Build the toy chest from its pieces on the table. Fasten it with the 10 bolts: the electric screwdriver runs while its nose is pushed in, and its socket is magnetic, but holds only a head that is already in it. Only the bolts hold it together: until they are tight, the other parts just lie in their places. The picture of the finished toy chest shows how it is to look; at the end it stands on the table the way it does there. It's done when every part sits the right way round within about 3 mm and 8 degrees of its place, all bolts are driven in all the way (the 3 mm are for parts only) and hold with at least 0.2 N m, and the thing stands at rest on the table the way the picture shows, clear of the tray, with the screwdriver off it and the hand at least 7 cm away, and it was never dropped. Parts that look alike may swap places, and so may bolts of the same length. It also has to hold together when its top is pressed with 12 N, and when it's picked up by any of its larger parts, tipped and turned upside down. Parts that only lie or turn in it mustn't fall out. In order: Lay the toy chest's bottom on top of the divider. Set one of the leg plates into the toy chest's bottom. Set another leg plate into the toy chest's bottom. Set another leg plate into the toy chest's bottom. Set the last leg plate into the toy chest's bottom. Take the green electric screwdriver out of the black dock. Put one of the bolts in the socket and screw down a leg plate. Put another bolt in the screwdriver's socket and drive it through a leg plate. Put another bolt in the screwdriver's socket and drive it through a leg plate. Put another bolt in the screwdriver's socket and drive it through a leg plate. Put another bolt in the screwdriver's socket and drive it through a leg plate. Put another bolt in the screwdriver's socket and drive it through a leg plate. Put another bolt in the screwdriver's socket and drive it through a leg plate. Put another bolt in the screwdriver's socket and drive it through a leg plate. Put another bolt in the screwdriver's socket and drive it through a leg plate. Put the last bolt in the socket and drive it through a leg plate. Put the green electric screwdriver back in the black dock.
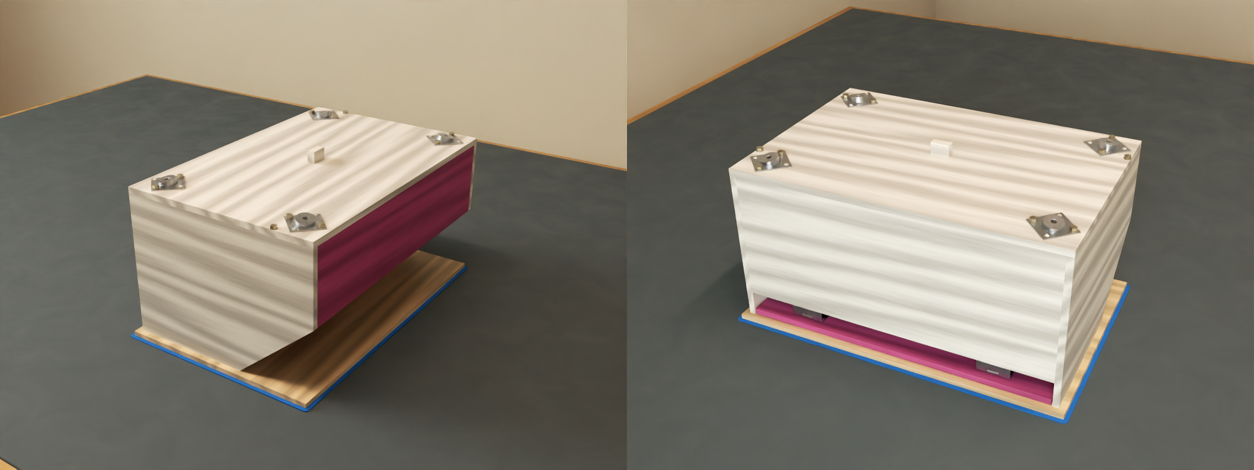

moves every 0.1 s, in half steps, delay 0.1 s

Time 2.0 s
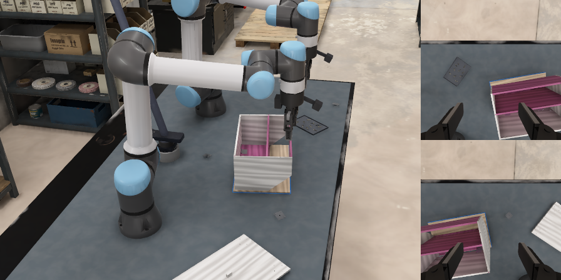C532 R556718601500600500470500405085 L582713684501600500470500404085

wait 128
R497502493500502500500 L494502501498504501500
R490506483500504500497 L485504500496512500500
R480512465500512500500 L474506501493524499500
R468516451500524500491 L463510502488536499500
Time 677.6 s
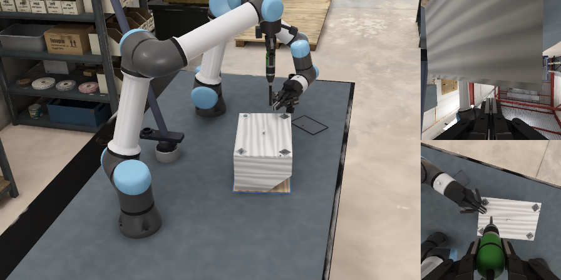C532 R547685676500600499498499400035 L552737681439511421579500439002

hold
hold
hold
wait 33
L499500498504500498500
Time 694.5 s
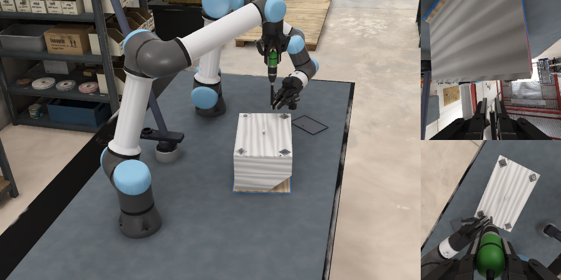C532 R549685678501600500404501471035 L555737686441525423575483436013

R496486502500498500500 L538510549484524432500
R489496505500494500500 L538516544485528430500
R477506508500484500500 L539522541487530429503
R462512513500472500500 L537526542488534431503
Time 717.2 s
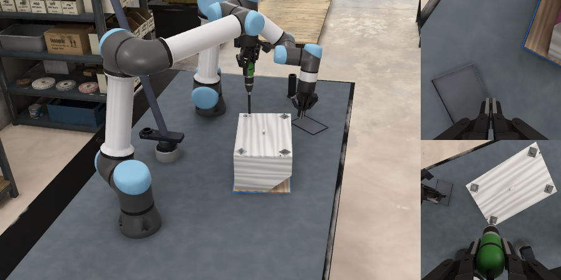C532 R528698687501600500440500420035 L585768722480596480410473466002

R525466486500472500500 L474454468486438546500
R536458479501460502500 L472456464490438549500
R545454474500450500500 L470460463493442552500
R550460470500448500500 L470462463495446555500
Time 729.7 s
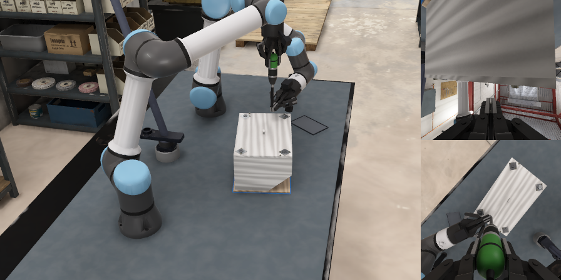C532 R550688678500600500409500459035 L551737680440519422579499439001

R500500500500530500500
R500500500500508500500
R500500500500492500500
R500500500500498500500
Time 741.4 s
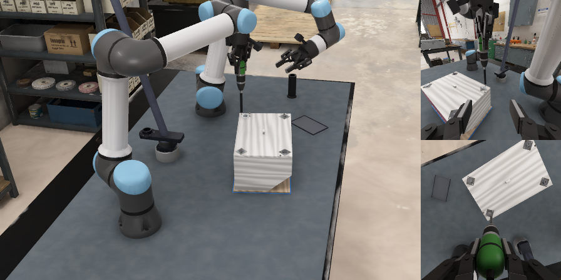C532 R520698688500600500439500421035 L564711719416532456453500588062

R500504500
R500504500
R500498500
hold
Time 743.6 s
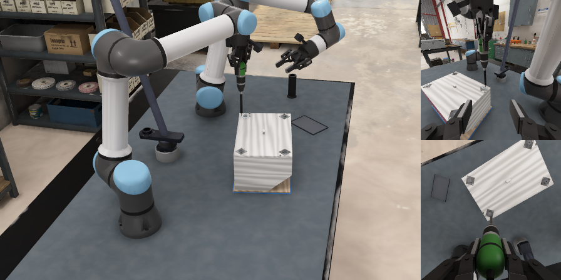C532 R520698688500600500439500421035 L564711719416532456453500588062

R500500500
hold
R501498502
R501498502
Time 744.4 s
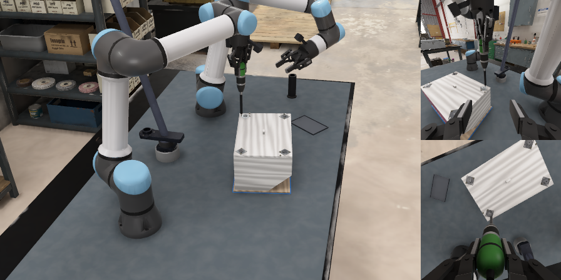C532 R520699688500600500439500421035 L564711719416532456453500588062

R500498500
hold
hold
hold
hold
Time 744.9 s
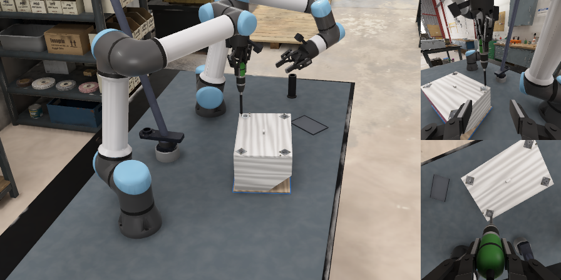C532 R520699688500600500439500421035 L564711719416532456453500588062

hold
R500500500
R500504500
R500508500
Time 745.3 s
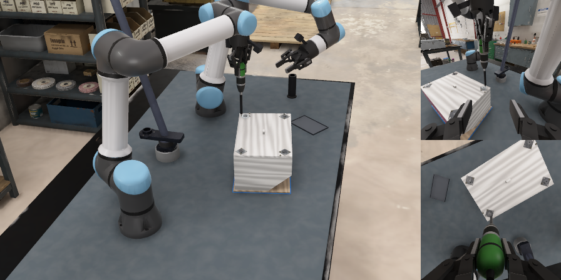C532 R520699688500600500439500421035 L564711719416532456453500588062

R500510500
R500510500
R500512500
hold
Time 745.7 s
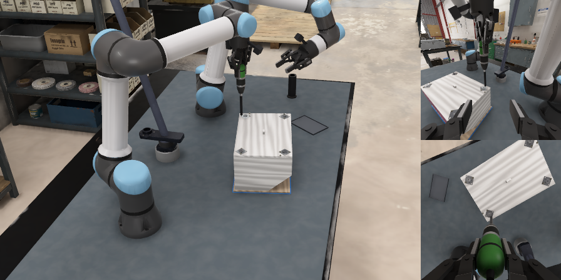C532 R520701688500600500439500421035 L564711719416532456453500588062

hold
hold
hold
hold
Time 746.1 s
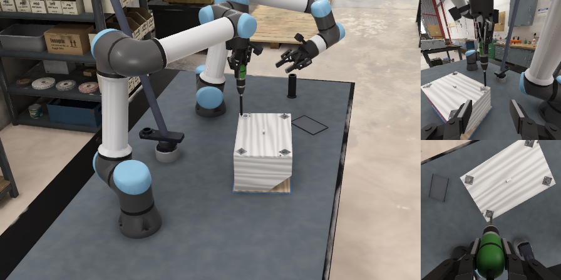C532 R520701688500600500439500421035 L564711719416532456453500588062

hold
R500510500
hold
hold
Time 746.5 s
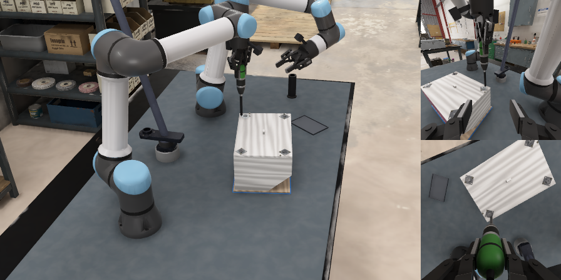C532 R520702688500600500439500421035 L564711719416532456453500588062

hold
R500510500
hold
hold
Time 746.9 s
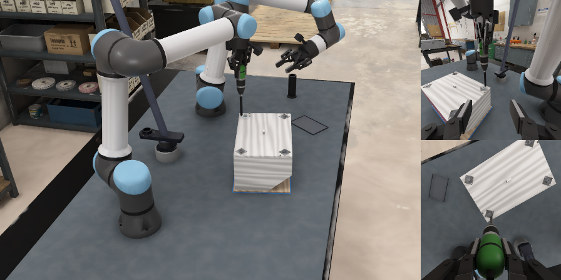C532 R520702688500600500439500421035 L564711719416532456453500588062

hold
R501510502
hold
R500510500
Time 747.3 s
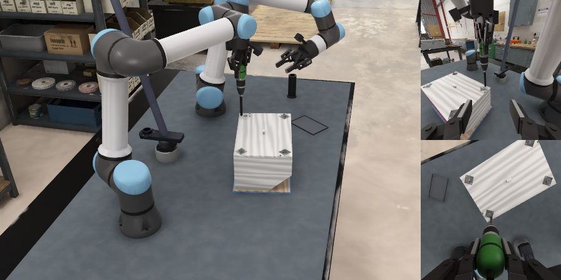C532 R520702688500600500439500421035 L564711719416532456453500588062

hold
R500510500
hold
hold
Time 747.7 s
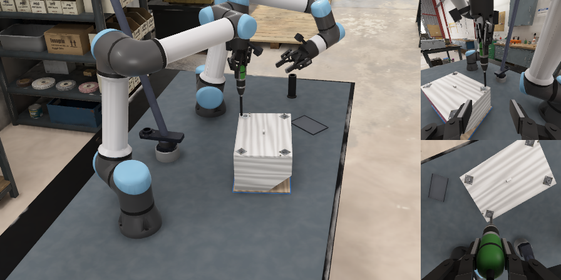C532 R520702688500600500439500421035 L564711719416532456453500588062

R500510500
hold
hold
hold
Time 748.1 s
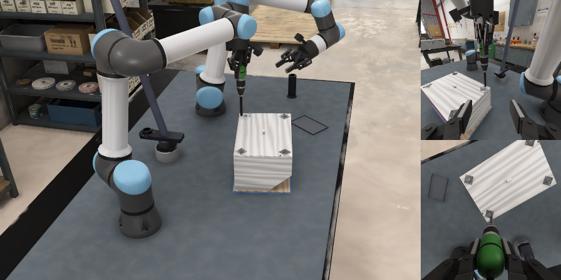C532 R520702688500600500439500421035 L564711719416532456453500588062

R500510500
hold
hold
hold
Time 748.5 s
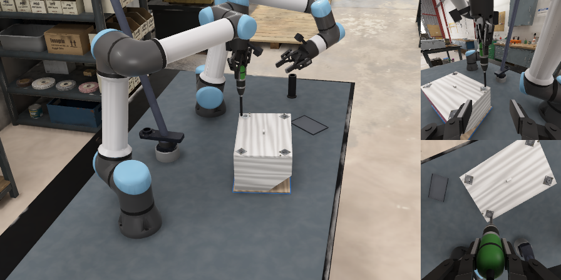C532 R520702688500600500439500421035 L564711719416532456453500588062

hold
R500510500
hold
hold
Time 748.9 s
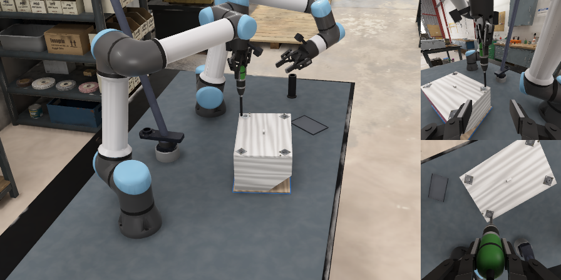C532 R520702688500600500439500421035 L564711719416532456453500588062

R501510502
hold
R500510500
hold
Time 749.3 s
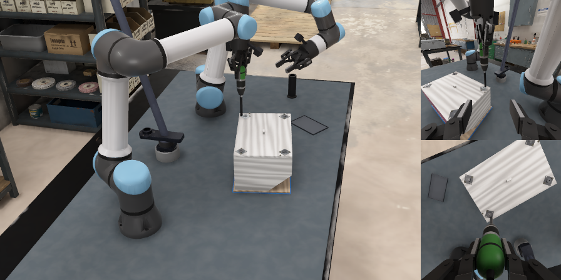C532 R520703688500600500439500421035 L564711719416532456453500588062

R500510500
hold
hold
R500510500
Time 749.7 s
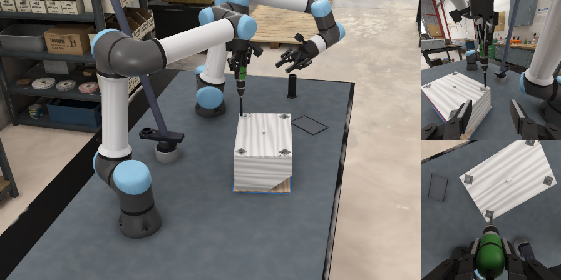C532 R520703688500600500440500420035 L564711719416532456453500588062

hold
hold
hold
hold
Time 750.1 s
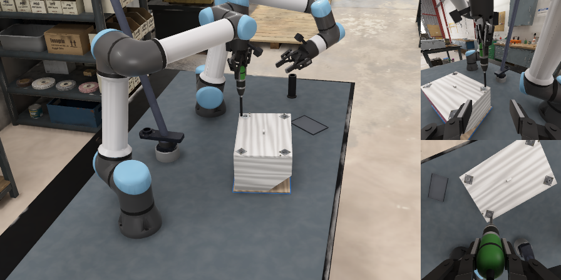C532 R520703688500600500439500421035 L564711719416532456453500588062

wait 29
R500508500
R500502500
R500496500
R501492502
R501488502
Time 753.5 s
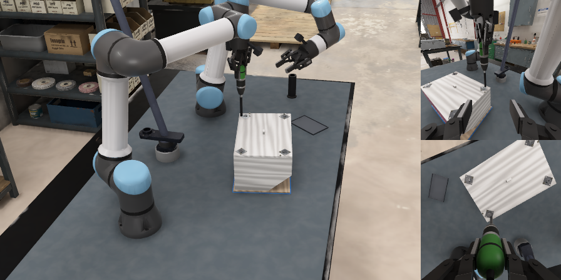C532 R520702688500600500439500421035 L564711719416532456453500588062

R501480502
R503476503502496499500
R509482505500490500500
R522486514500478500500
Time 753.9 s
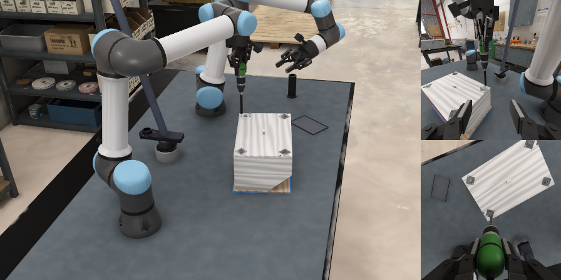C532 R520698688501600500441501419035 L564711719416532456453500588062

R533488524500464500500
R545498536500450500500
R558504544500436500500
R563516546500430500500
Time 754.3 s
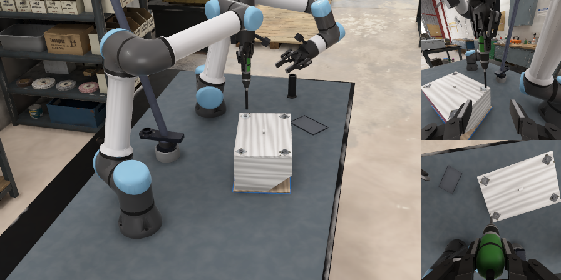C532 R529697695501600500469500405035 L564711719416532456453500589062

R561526546502428499500
R558530548502430499500
R557530546502434499500
R551528538502446499500
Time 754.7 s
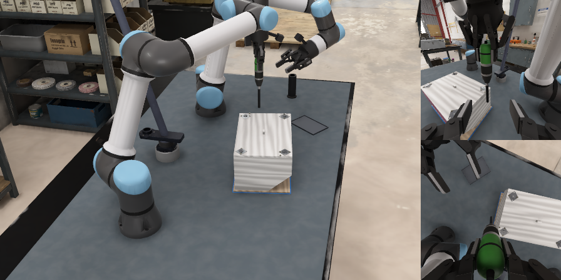C532 R542702705500600501522501402035 L564711719416532456453500589062

R542524529502462499500
R530516521502476499500
R517510514500488500500
R508504507
